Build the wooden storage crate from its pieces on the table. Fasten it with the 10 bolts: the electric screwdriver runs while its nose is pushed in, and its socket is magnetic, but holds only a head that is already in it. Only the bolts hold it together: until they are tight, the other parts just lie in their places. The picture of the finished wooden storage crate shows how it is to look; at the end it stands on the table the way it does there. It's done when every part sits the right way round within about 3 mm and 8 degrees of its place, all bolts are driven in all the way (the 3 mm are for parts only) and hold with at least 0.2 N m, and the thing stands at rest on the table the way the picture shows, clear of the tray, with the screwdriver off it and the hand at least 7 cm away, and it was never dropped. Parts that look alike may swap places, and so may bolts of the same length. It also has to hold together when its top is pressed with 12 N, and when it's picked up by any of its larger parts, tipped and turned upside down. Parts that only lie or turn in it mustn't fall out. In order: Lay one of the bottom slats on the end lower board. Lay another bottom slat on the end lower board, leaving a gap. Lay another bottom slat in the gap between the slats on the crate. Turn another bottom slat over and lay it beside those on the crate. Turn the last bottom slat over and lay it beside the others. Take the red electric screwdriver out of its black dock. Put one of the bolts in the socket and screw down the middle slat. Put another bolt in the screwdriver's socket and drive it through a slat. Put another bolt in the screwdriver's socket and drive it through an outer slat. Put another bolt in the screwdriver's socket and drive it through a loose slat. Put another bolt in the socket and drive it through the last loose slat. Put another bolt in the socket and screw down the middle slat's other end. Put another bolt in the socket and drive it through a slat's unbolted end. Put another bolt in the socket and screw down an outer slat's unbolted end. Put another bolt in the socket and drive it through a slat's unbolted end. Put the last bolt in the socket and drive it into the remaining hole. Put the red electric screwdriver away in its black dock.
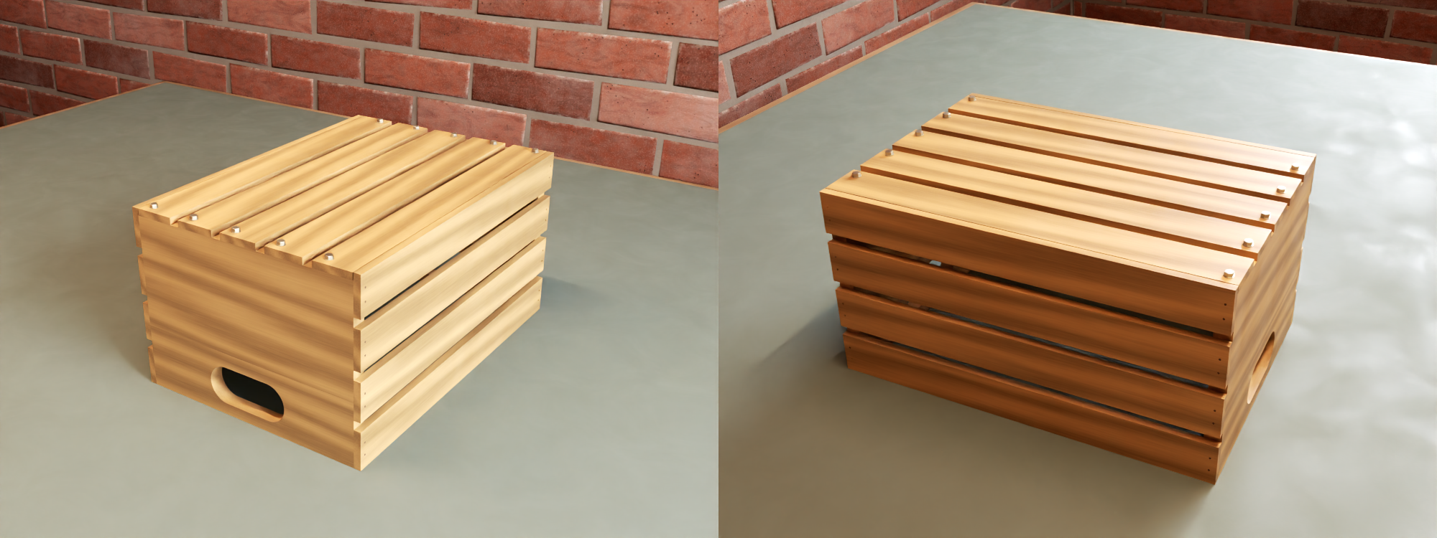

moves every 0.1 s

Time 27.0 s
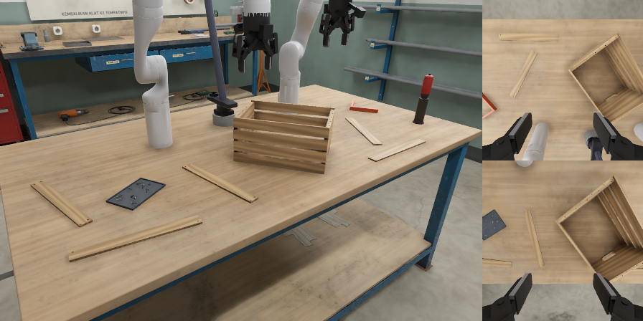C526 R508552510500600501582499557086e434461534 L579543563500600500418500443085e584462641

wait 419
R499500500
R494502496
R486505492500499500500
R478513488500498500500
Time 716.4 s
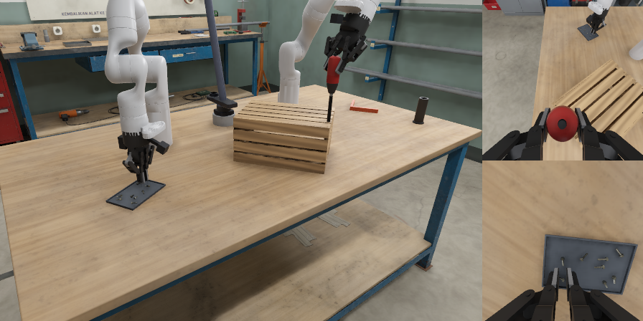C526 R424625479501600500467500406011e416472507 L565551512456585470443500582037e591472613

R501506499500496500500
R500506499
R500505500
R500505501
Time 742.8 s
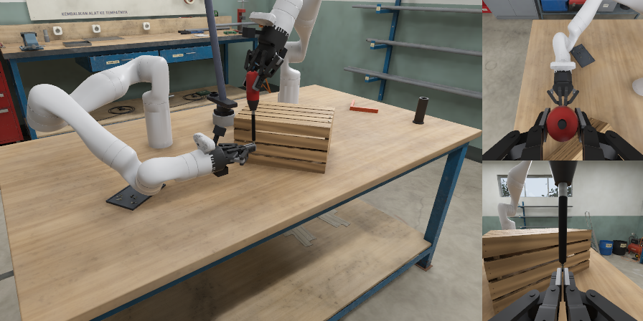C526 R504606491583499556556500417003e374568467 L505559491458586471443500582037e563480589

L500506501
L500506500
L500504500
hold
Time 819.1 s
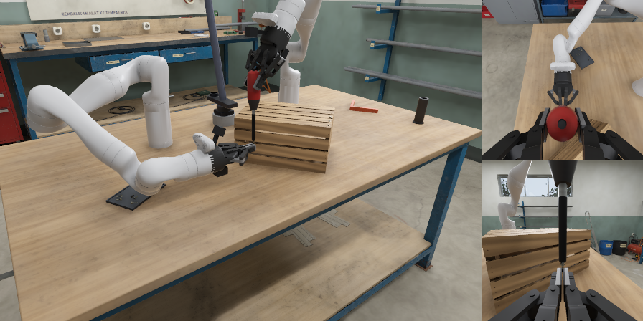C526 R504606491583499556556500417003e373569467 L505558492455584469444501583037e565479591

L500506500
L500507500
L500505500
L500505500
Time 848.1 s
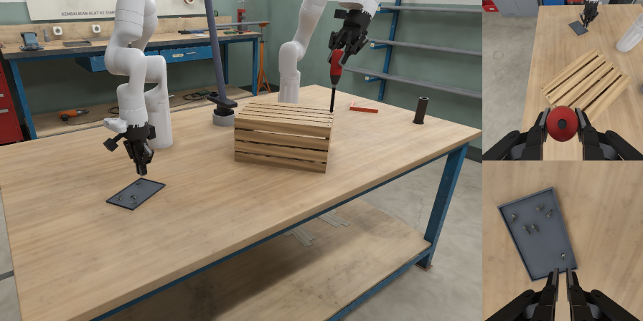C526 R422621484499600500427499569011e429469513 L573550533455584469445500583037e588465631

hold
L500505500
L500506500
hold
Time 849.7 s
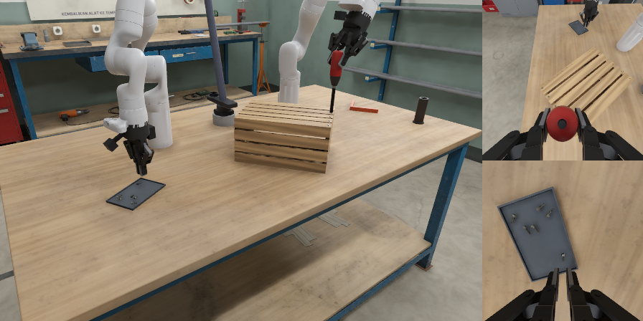C526 R422621484499600500427499569011e429469513 L573551533455584469445501583037e588465631

hold
L500506500
hold
hold
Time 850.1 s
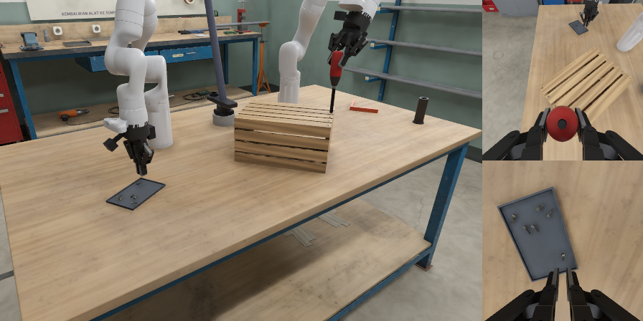C526 R422621484499600500427499569011e429469513 L573551533455584469445501583037e588465631

hold
L500506500
hold
hold
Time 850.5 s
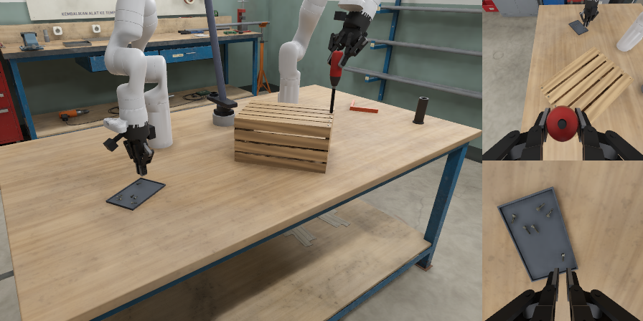C526 R422621484499600500427499569011e429469513 L573551533455584469445500583037e588465631

L500506500
hold
L500506500
hold
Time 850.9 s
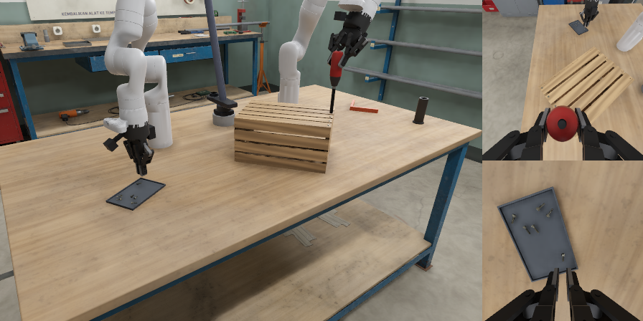C526 R422621484499600500427499569011e429469513 L573551533455584469445500583037e588465631

L500507500
hold
hold
hold
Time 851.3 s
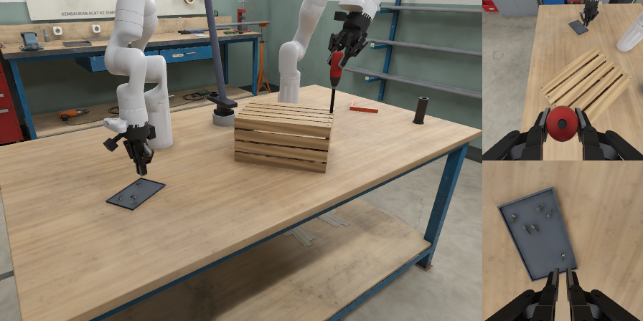C526 R422621484499600500427499569011e429469513 L573551533455584469445500583037e588465631

hold
hold
hold
hold
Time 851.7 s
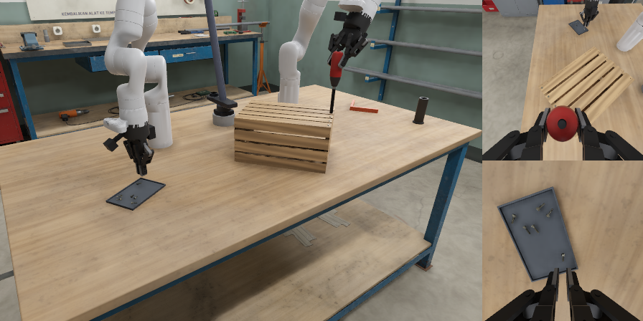C526 R422621484499600500427499569011e429469513 L573551533455584469445501583037e588465631

hold
hold
hold
hold
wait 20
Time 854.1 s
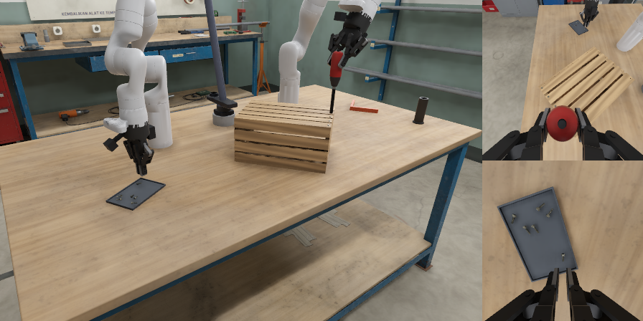C526 R422621484499600500427499569011e429469513 L573551533454584469445500583037e588465631

hold
hold
hold
hold
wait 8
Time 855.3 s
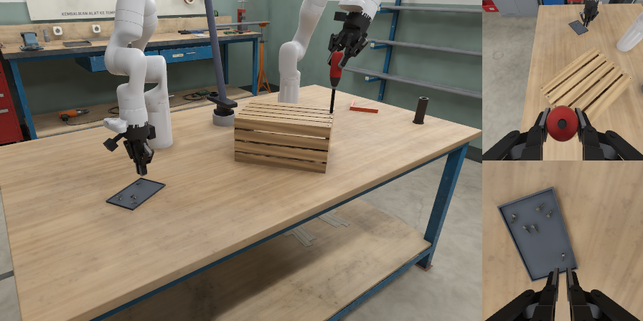C526 R422621484499600500427499569011e429469513 L573551533454584469445500583037e588465631

hold
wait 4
R500501500
R500503500
R500505500
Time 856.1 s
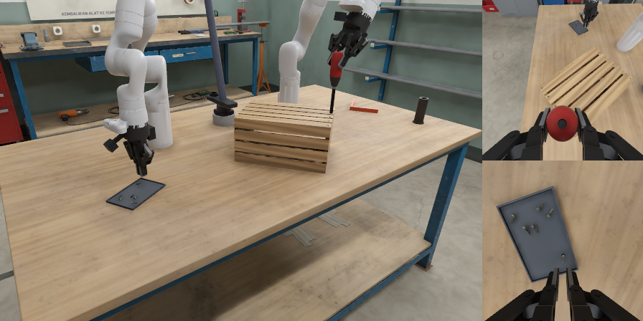C526 R422622484499600500427499569011e429469513 L573551533454584469445500583037e588465631

R500506500
R500506500
R499505499
R499505499
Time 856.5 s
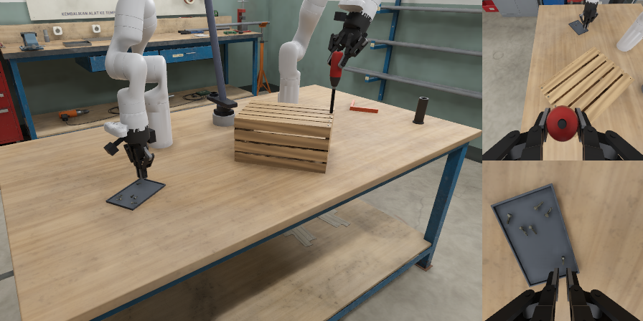C526 R422624484499600500427499569011e428471510 L573551533454584469445500583037e588465631

R500506499
R500506500
R500506499 L500507500
R500505499
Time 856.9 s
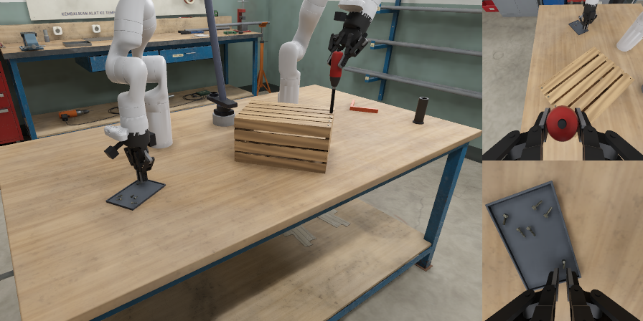C526 R422627484499600501427499569011e428472507 L573551533454584469445500583037e588465631

R500505500
R500505501
R500505501
R500504499
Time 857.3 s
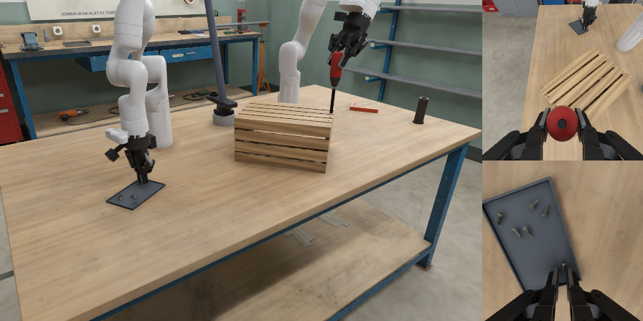C526 R422629484499600500427499569011e427474505 L573551533454584469445500583037e588465631

R500500500
hold
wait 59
R500500499500500500494
R500500499500500500494
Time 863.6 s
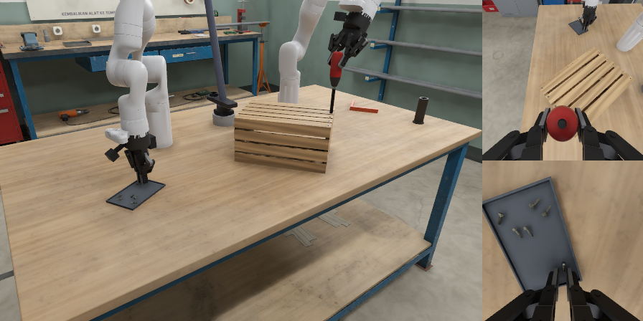C526 R422629484499600500427499569011e427474505 L573551533454584469445500583037e588465631

R500500500500500500489
hold
hold
hold
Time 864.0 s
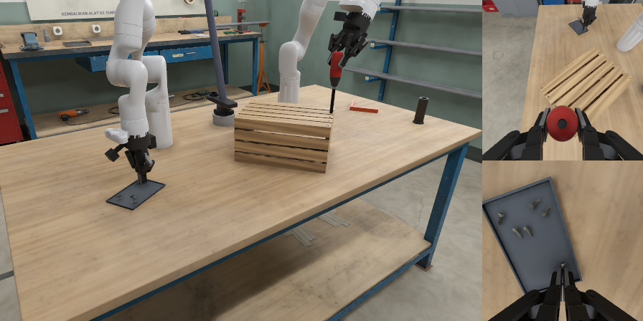C526 R422629484499600500427499569002e427474505 L573551533454584469445500583037e588465631

hold
hold
hold
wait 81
R500499500 L500506500
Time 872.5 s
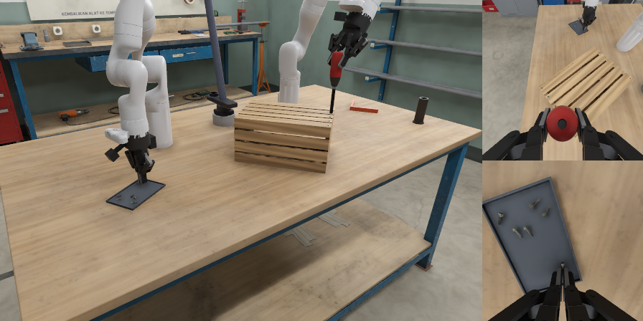C526 R422629484499600500427499569002e427474505 L573551533454584469445500583037e588465631

R500491500 L500496500
R500481499 L500485500
R504471497501495497500 L500476499
R508465495503489495500 L499470498
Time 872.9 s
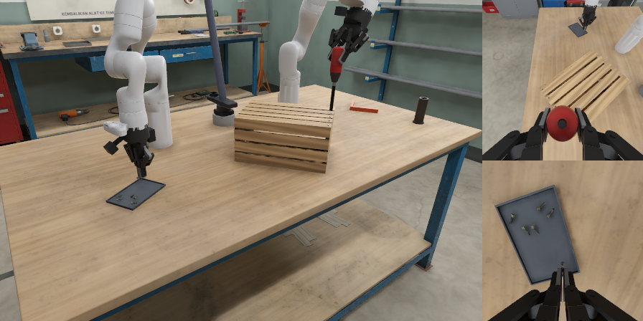C526 R422621484501600500426500567002e427469512 L573546533454583469445500583037e587464631

R511467493504483492500 L485476491
R513475491504480490500 L469484482
R515482490504479488500 L457491476
R517484489503478487500 L457497474
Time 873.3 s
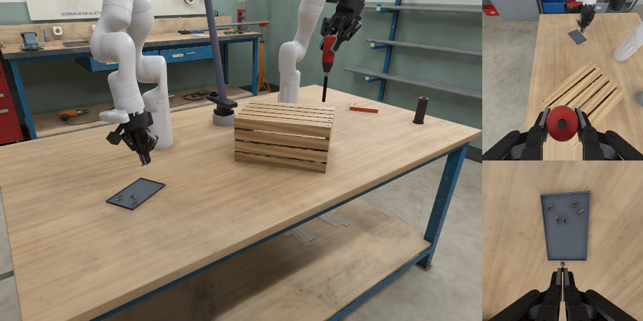C526 R428610480513599507411508544002e421466518 L562539526454583469445500583037e584464628

R519487490502478486500 L457503474
R521488490502478485500 L457506474
R522489489501477484500 L457507473
R523490487500477484500 L457507473e492508474
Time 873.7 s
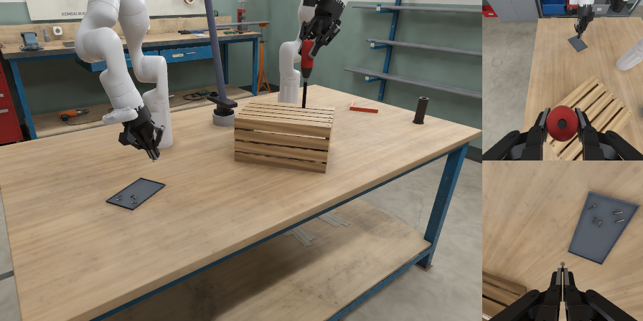C526 R435604476526595514404524517002e414469513 L546541517454584470445500583037e580467618

R526492487499477483500 L457508474
R528493488498477482500 L457508474499499500500
R529494489497477480500 L458510476
R529495489496478479500 L462511477
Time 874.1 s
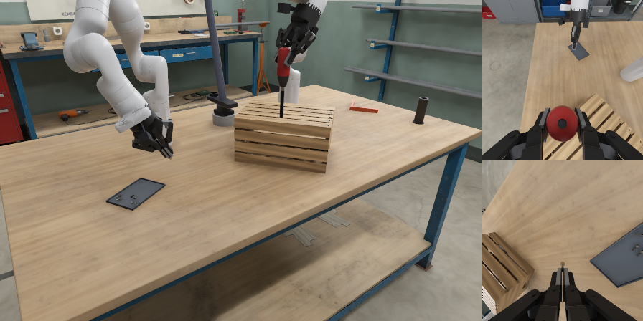C526 R447600470544586525415549480002e407475504 L525545505455584469445500583037e574471607

R530496490495478479500 L467512479
R530497492494479478500 L469511481e488512476
R530499495493480478500 L473511483
R530500497493481477500 L477511485
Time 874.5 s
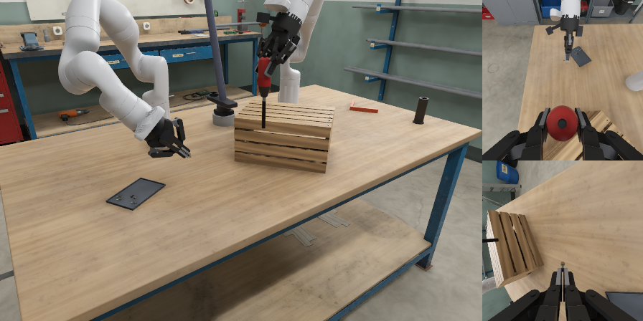C526 R460599466559573534445568452002e398485493 L512551496455584469444500583037e569476596

R531501500492481477500 L483510488
R529502502491483477500 L488509491500500499500
R528503505491484477500 L493508496
R527504507490485476500 L497507499
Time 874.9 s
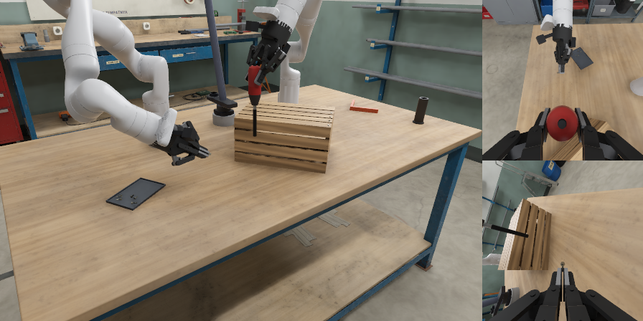C526 R472599467571556543484572432002e391499482 L506555493455584469445501583037e565479592

R525504509490487476500 L501503500
R523505510490489477500
R523505513490490477500
R521506514489491477500
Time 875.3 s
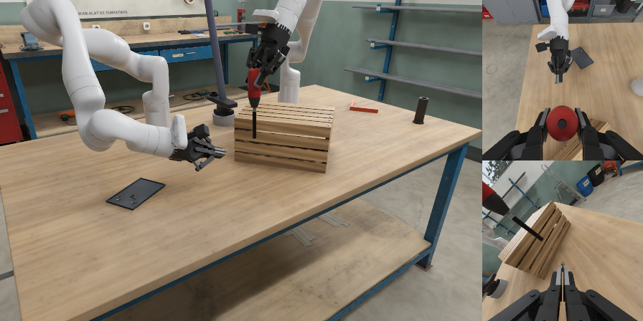C526 R483601471578538549521559422002e383517474 L506556492455584469444501583037e565479592

R519506515489492476500
R518505516489492476500
R518504516489494476500
R518504517488495477500
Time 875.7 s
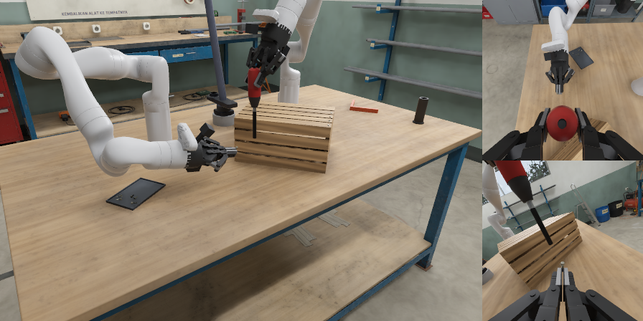C526 R490603477582521553544536418002e377537469 L506556492455584469444501583037e565479592

R518506521489496477500
R518506521490497478500
R517506519492498483500
R516504517495499490500
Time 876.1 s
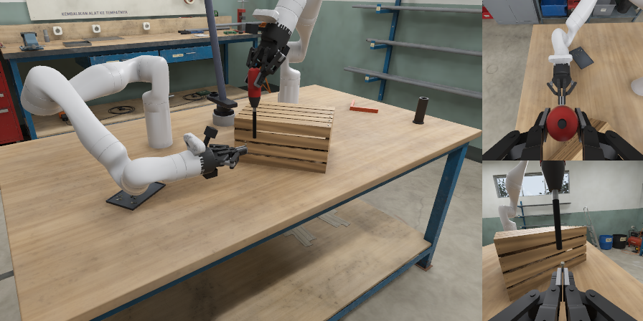C526 R499606486583501556556504417002e375559466 L506556492455584469444501583037e565479592

R514502513498500496500
R511501509
R507500505500500500500
R505499505
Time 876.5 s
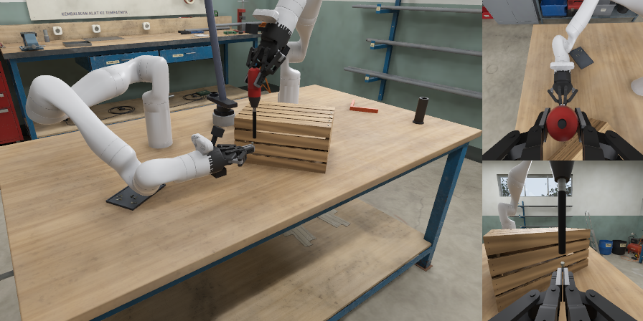C526 R503607490583499556556500417002e377563465 L506556492455584469444501583037e565479592

R503499503
hold
hold
hold
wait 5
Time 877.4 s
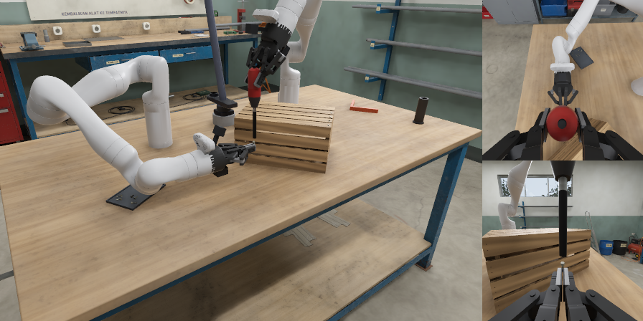C526 R504606491583499556556500417002e377563465 L506556492455584469444501583037e565479592

hold
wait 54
R500500500500500500507 L499500500
L498502499
L497504499
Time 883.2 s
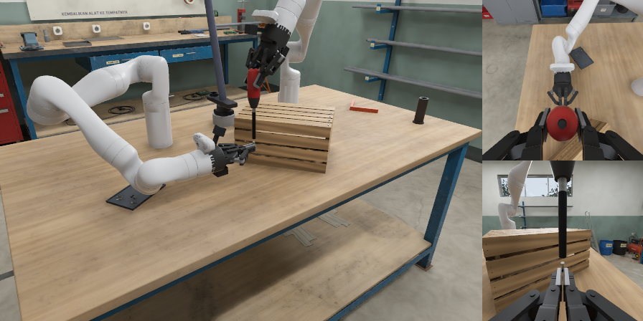C526 R504606491583499556556500417002e377563465 L505557492455584469444501583037e565479591

L498504499
L500503500
L500502500
L500504500
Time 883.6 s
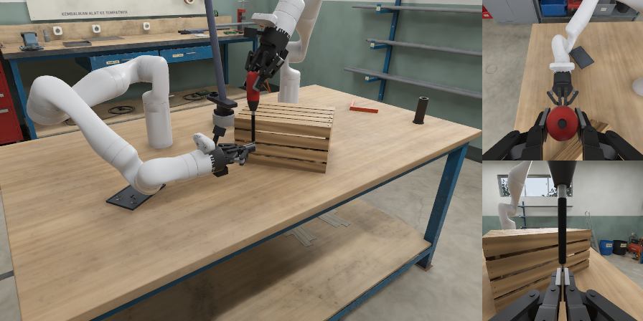C526 R504606491583499556556500417003e377563465 L505559492455584469444501583037e565479591

L500505500
R500499500 L500508501
L500508501
L500506501
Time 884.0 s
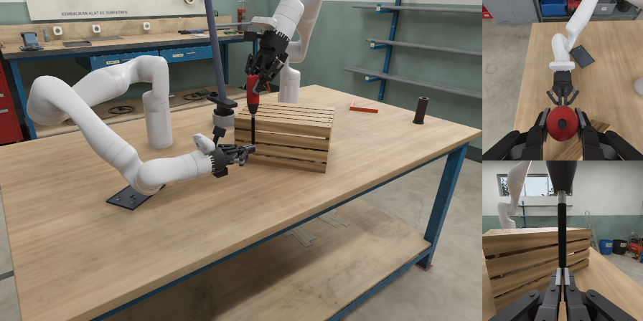C526 R504607491583499556556500417003e377563465 L505561492455584469444501583037e565479591

hold
hold
hold
R500498500500500499490
hold
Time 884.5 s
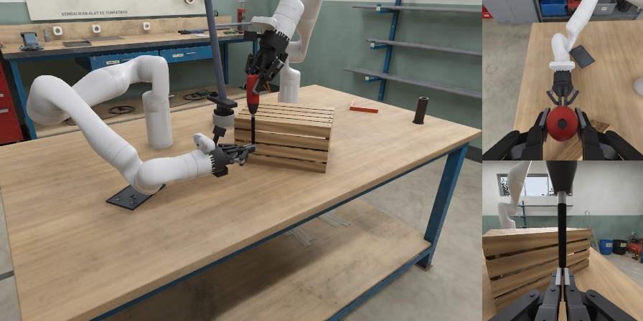C526 R504607491583499556556500417003e377562465 L505561492456584469444502583037e565479591

hold
hold
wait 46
L501505501
L501506501
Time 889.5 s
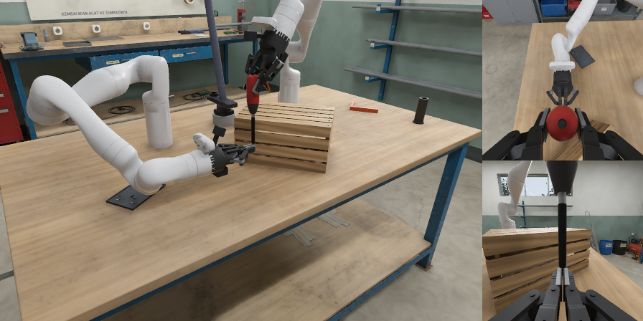C526 R504607491583499556556500417002e377563465 L505561492455584468444502583037e565479591

L502506502
L501506501
hold
L500506500
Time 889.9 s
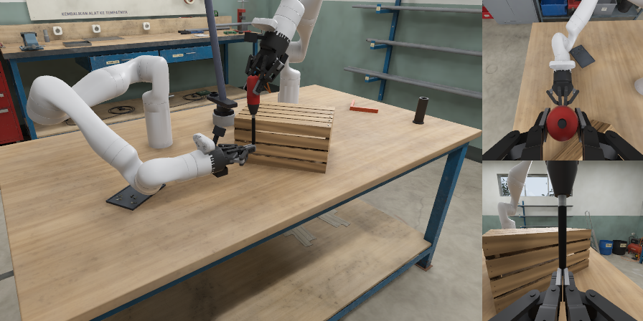C526 R504607491583499556556500417002e377563465 L505562492455584468444502583037e565479591

hold
L499503500
L500500500
L500499500
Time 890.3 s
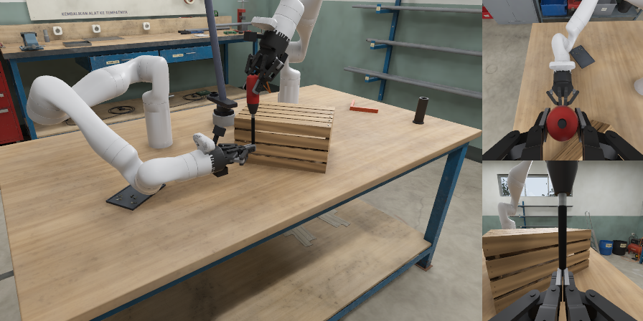C526 R504607491583499556556500417002e377563465 L505561492455584469444501583037e565479591

L500501501
hold
hold
hold
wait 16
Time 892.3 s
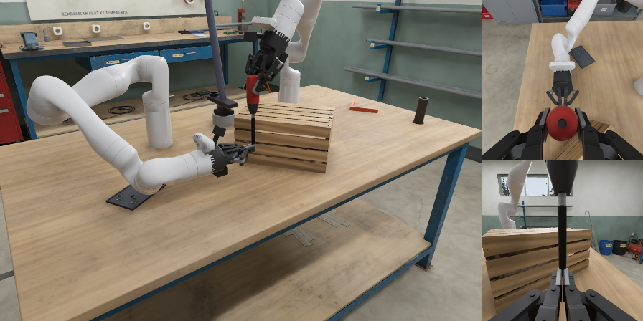C526 R504607491583499556556500417002e377563465 L505561492455584468444502583037e565479591

hold
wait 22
R500499500500500500514
R500499500500500500513
hold
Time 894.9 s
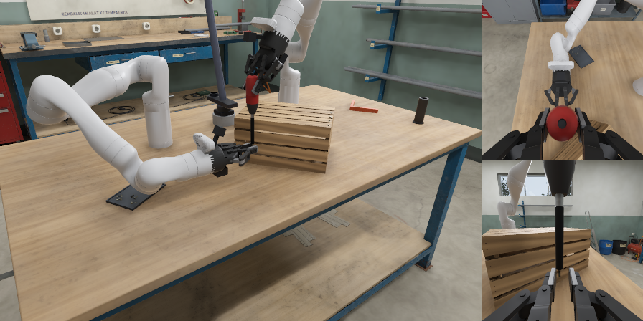C526 R504606491583499556556499417020e377562465 L505562493455584469444501583037e565479591

hold
hold
hold
hold
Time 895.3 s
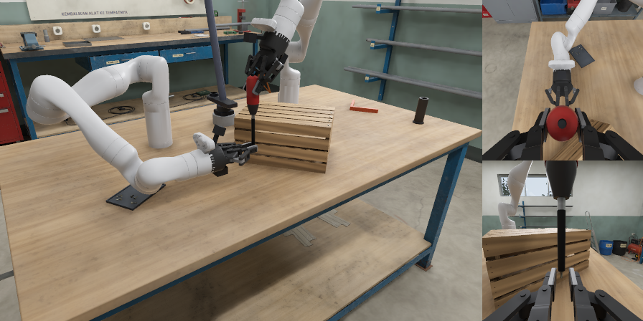C526 R504606491583499556556500417019e377562465 L505562492455584469444501583037e565479591

R500501500
hold
hold
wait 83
R497500498 L500497500
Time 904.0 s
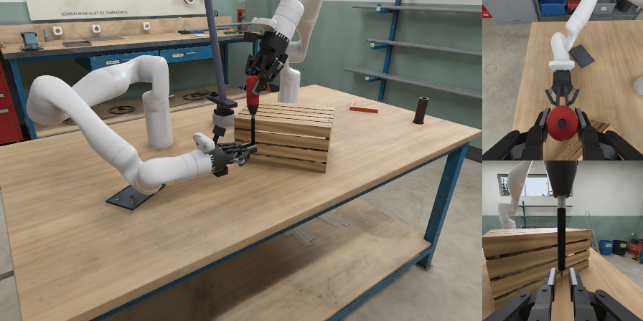C526 R504606491583499556556500417019e377562465 L505562492455584469444501583037e565479591

R491501493 L500491499
R482500488499501502500 L503484502
R472495485495501506500 L511477508
R464492483490502510500 L521475515499500501500e516487521
